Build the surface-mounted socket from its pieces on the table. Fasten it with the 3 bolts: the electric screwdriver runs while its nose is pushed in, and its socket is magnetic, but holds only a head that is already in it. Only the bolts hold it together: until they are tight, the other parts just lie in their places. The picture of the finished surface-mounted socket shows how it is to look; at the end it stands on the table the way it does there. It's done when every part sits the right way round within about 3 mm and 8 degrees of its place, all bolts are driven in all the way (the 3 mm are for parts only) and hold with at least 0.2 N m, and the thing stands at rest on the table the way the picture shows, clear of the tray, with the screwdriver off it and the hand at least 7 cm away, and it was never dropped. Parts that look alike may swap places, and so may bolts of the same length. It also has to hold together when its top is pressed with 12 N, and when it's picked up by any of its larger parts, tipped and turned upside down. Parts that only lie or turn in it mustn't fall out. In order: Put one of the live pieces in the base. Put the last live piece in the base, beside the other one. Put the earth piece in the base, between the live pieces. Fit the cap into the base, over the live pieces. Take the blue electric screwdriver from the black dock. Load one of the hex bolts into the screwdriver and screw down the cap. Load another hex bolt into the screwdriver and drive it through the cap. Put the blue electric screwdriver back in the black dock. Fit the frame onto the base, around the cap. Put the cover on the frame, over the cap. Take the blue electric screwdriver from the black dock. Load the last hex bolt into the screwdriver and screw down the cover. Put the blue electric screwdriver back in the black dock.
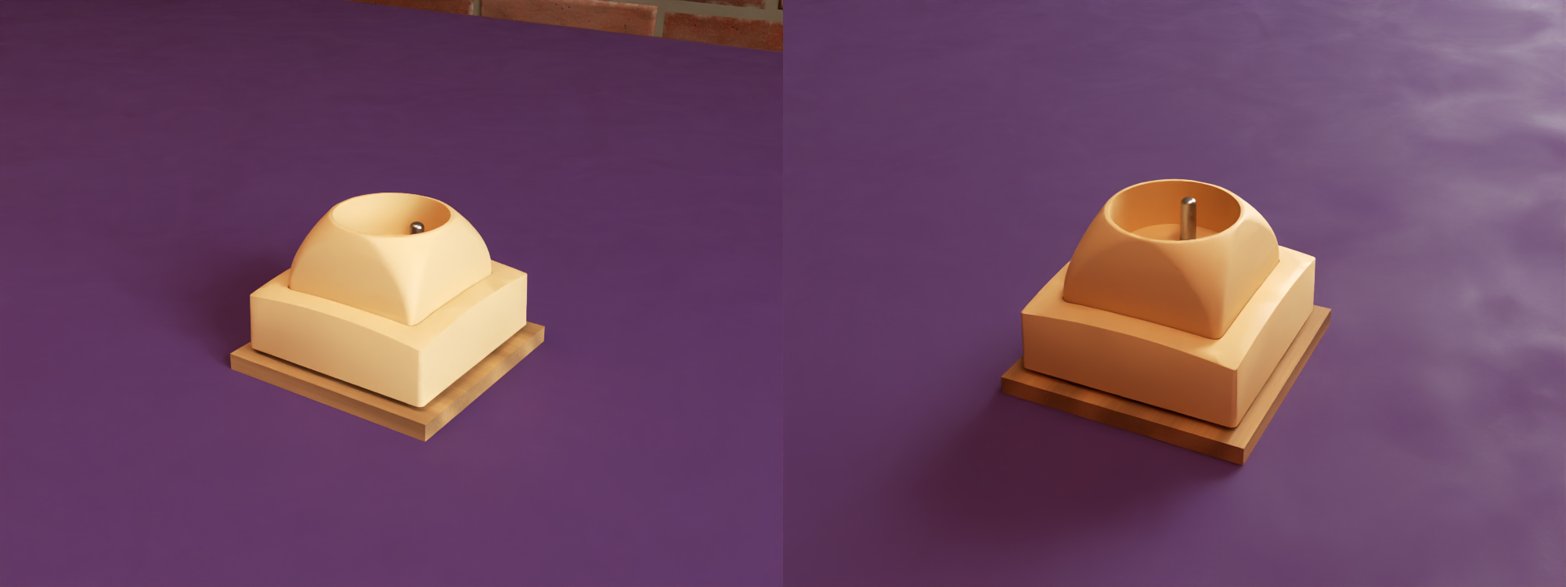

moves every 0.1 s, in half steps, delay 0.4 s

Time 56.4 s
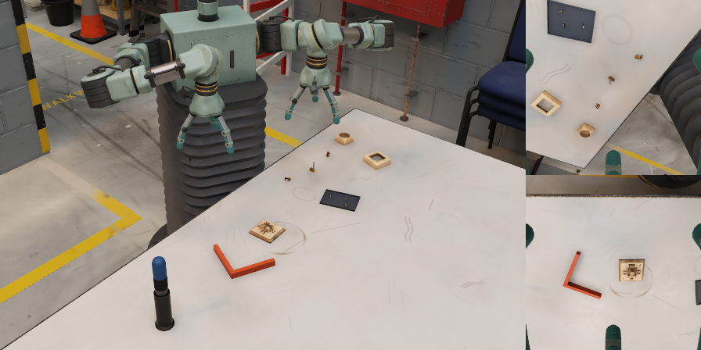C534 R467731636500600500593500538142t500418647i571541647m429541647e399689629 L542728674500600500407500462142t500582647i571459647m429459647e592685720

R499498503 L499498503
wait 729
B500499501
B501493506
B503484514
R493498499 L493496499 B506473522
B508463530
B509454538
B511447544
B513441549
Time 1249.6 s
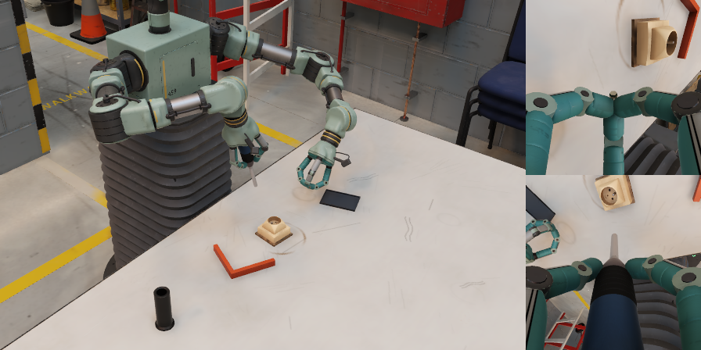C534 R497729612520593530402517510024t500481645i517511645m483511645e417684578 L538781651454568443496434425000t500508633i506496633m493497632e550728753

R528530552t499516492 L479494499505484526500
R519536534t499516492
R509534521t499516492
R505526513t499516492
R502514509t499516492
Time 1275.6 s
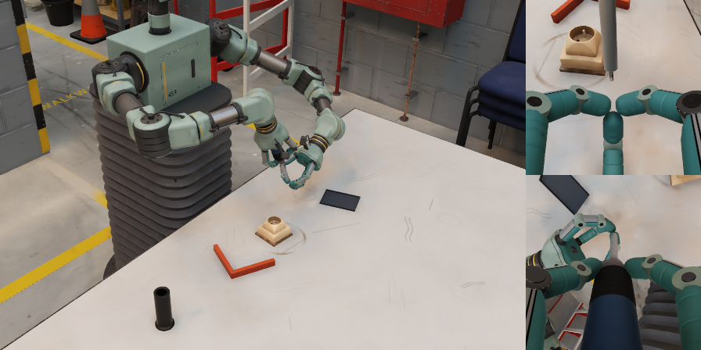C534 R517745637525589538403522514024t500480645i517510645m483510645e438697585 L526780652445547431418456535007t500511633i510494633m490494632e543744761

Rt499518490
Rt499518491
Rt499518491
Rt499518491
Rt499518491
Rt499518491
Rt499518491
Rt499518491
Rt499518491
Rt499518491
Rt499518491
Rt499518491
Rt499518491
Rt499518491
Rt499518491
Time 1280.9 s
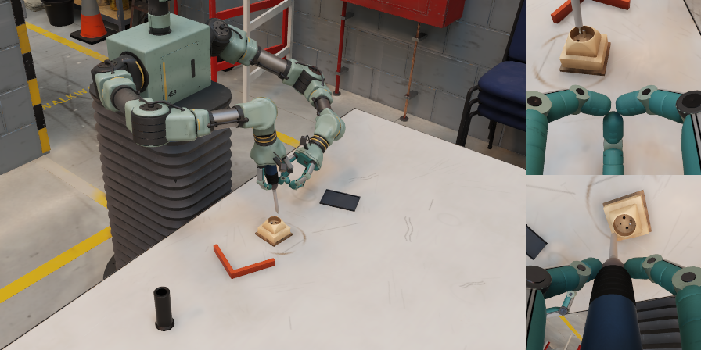C534 R512753616514598513401514507024t500480645i517510645m483510645e437690585 L526780652445547431418456535007t500511633i510494633m490494632e543744761

R498496501t499518491
Rt499518491
Rt499518491
Rt499518491
Rt499518491
Rt499518491
Rt499518491
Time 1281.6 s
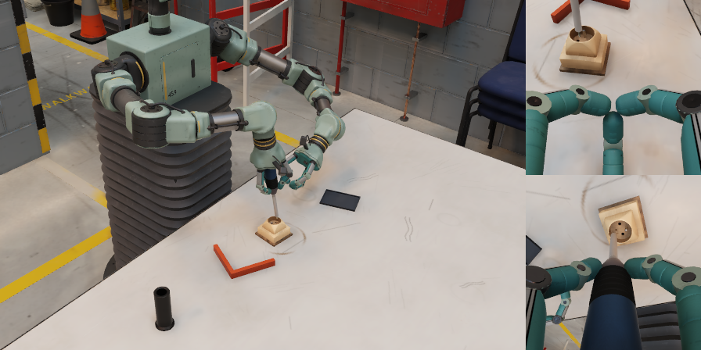C534 R512756615514598512401514507024t500480645i517510645m482510645e437691585 L526780652445547431418456535007t500511633i510494633m490494632e543744761

Rt499518491
Rt499518491
Rt499518491
Rt499518491
Rt499518491
Rt499518491
Rt499518491
Rt499518491
Rt499519491
Rt499519491
Rt499519490m525485483
Rt499519490
Rt499519490
Rt499519490
Rt499519490
Rt499519490
Rt499519490
Rt499519491
Rt499519491
Rt499519490
Rt499519490
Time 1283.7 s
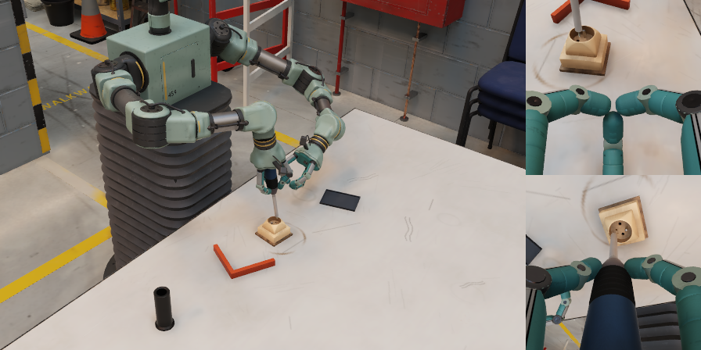C534 R512756615514598512401514507024t500480645i517510645m482510645e437691585 L526780652445547431418456535007t500511633i510494633m490494632e543744761

Rt499519490
Rt499519490
Rt499519490
Rt499519490
Rt499519490
Rt499519490
Rt499519490
Rt499519491i476486484
Rt499519491
Rt499519490
Rt499519490
Rt499519490
Rt499519490
R497500500501500502500t499519490
R497504500t499519490
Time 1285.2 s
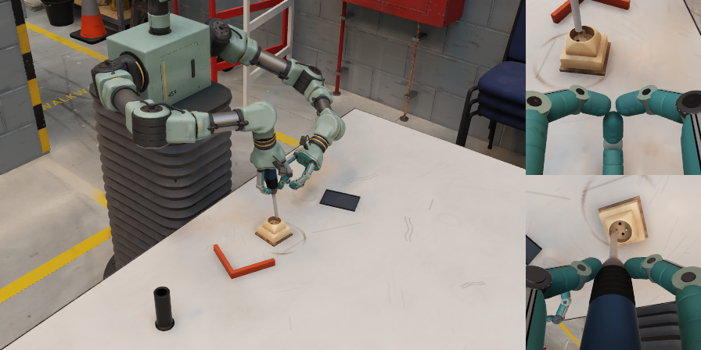C534 R512756615514598512401514507024t500480645i517510645m482510645e437691585 L526780652445547431418456535007t500511633i510494633m490494632e543744761

R498508501t499519490
R498508501t499519490
R497510502t499519490
R497508502t499519490
R497506502t499519490
R498504501t499519490
R498502501t499519490
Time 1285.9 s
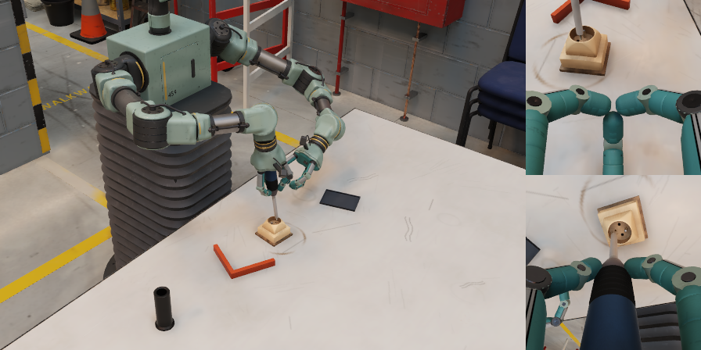C534 R512757615514598512401513507024t500480645i517510645m482510645e438692585 L526780652445547431418456535007t500511633i510494633m490494632e543744761

R498502501t499519490
Rt499519490
Rt499519490
Rt499519490
Rt499519490
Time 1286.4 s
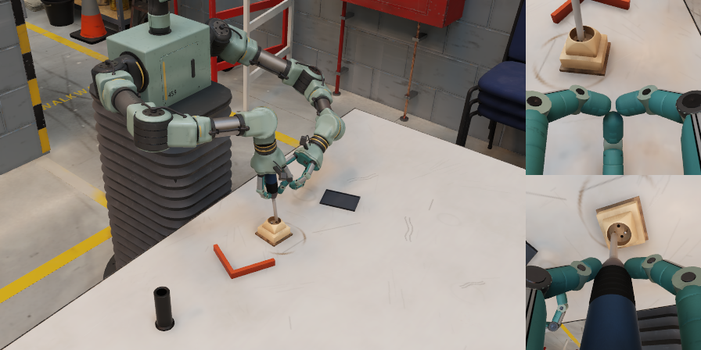C534 R512760615514598512401513507024t500480645i517510645m483510645e438694585 L526780652445547431418456535007t500511633i510494633m490494632e543744761

Rt499519490
Rt499519490
Rt499519490
Rt499519490
Rt499519490
Rt499519490
Rt499519490
Rt499519490
Rt499519490
Rt499519490
Rt499519490
Rt499519490
Rt499519490
Rt499519490
Rt499519490
Rt499519490
Rt499519490
Rt499519490
Rt499519490
Rt499519490
Rt499519490
Rt499519490
Rt499519490
Rt499519490
Rt499519490
Rt499519490
Rt499519490
Rt499519490
Rt499519490
Rt499519490
Rt499519490
Rt499519490
Rt499519490
Rt499519490
Rt499519490
Rt499519490
Rt499519490
Rt499519490
Rt499519490
Rt499519490
Rt499519490
Rt499519490
Rt499519490
Rt499519490
Rt499519490
Rt499519490
Rt499519490
Rt499519490
Rt499519490
R496496501t499519490
R496496501502500499500t499519490
Rt499519490
R497498500t499519490
Rt499519490
Rt499519490
Rt499519490
